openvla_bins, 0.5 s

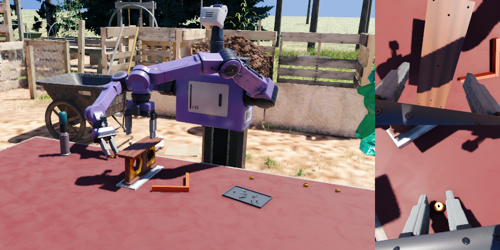R -332 124 1623, 44 84 -32, -77 16 -62, 30. L -178 30 1398, -3 96 27, 92 14 -36, 92. Base. Camera 593, 2 -96 -27

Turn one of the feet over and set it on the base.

129 130 128 128 128 128 81 128 128 128 128 128 128 249 128 128 128
